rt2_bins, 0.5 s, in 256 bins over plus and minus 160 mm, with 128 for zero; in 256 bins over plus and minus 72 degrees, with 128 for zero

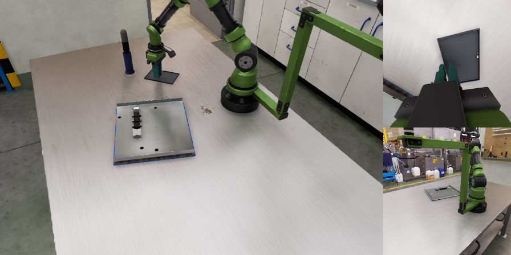R 264 -312 38, 2 -2 -100, -74 -67 0, 11. Camera 634 802 752, -33 -66 -67, -90 44 0

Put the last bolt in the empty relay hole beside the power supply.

0 116 92 143 115 116 108 117
